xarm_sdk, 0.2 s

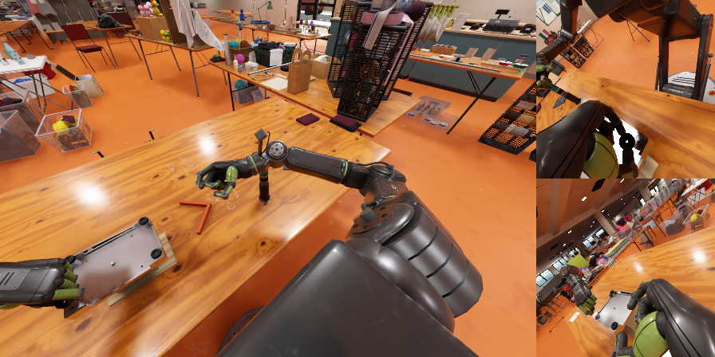R 409 -119 252, -34 90 -26, 94 35 0, 22, tips 17 21 107, 17 72 108, 6 44 74, -10 40 66, -22 39 60. L 420 229 156, 0 1 -100, 50 86 0, 10, tips 17 -29 107, 18 -64 108, 6 -45 63, -11 -43 56, -22 -42 51. Base. Head -40 46. Camera 84 -52 618, 52 -45 -73, -65 -76 0
right.set_servo_cartesian([408.6, -119.0, 252.0, 179.7, -75.1, 110.9])
right.set_gripper_position(192)
right.move_thumb(16.6, 21.4, 106.7)
right.move_index(16.6, 72.4, 107.8)
right.move_middle(6.0, 43.7, 74.2)
right.move_ring(-9.6, 39.8, 66.2)
right.move_little(-21.6, 39.3, 59.8)
left.set_servo_cartesian([419.9, 228.5, 156.3, 179.8, -0.3, 149.8])
left.set_gripper_position(91)
left.move_thumb(17.2, -29.0, 106.7)
left.move_index(17.6, -63.7, 107.9)
left.move_middle(6.3, -44.8, 62.6)
left.move_ring(-10.5, -42.6, 55.9)
left.move_little(-21.8, -41.8, 50.6)
base.move(0.0, 0.0, 0.0)
head.move(-40.4, 46.5)

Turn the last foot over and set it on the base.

right.set_servo_cartesian([408.6, -118.9, 252.0, 179.7, -75.1, 110.9])
right.set_gripper_position(191)
right.move_index(16.6, 72.4, 107.7)
right.move_middle(6.0, 43.9, 73.6)
right.move_ring(-9.6, 39.7, 66.2)
right.move_little(-21.3, 39.3, 59.0)
left.set_servo_cartesian([414.4, 231.3, 145.3, 180.1, -0.1, 149.8])
left.set_gripper_position(0)
left.move_thumb(17.6, -34.0, 104.8)
left.move_index(18.9, -57.1, 105.4)
left.move_middle(6.3, -44.8, 62.5)
left.move_ring(-10.7, -42.9, 55.6)
left.move_little(-21.4, -41.8, 50.6)
base.move(0.0, 0.2, 0.0)
head.move(-40.3, 46.5)
